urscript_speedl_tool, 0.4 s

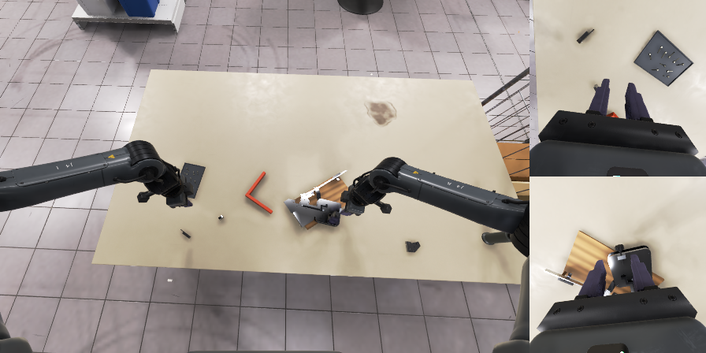R 309 812 195, 1 100 0, -29 0 -96, 45. L -270 745 204, 1 100 0, -17 0 98, 30. Base. Head 0 69. Camera 894, 0 93 36, 100 0 0

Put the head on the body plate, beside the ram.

speedl(in_tool([0.000, 0.000, 0.000, 0.00, 0.00, 0.00]), a=5) # right
rq_move(133) # right
speedl(in_tool([0.000, 0.000, 0.000, 0.00, 0.00, 0.00]), a=5) # left
rq_move(173) # left
set_base([0.011, -0.078, -0.072])
set_head([0.00, 0.00])
